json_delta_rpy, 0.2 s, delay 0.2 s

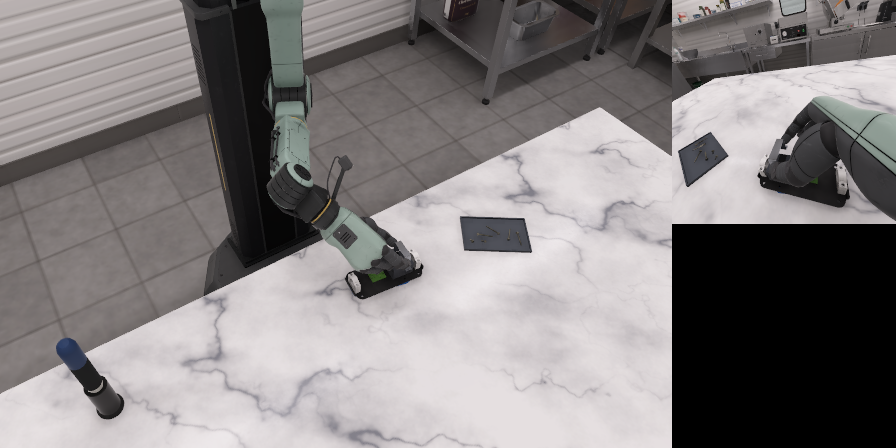R 486 18 76, 12 70 -71, 99 -14 3, 24, tips 19 26 149, 20 84 150, 8 54 76, -13 52 68. Camera 1016 -461 996, -55 34 -76, 53 85 0

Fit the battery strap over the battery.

{"arm": {"position": {"x": -1.7, "y": -0.9, "z": -3.0}, "rotation": {"roll": 0.2, "pitch": 0.3, "yaw": 0.3}, "grip": 0.07}}
